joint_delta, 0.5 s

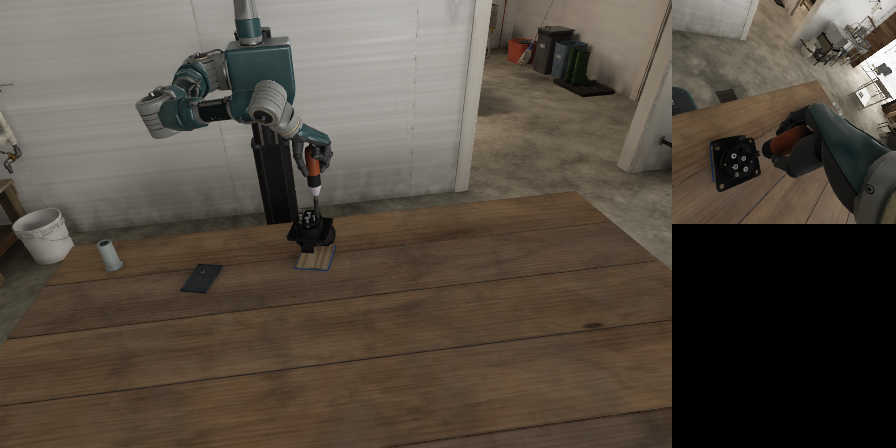R joints 87 12 -79 75 116 -80 -59, 500 135 302, 0 0 -100, -51 86 0, 26, tips 15 26 124, 24 67 125, 6 67 125, -10 43 56, -22 42 51. Torso joints 718. Base. Camera 1442 108 761, -83 7 -56, 12 99 -6

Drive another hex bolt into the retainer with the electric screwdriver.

R513498511499506487510485t504530489i497485495m499484493r500500500l500500500
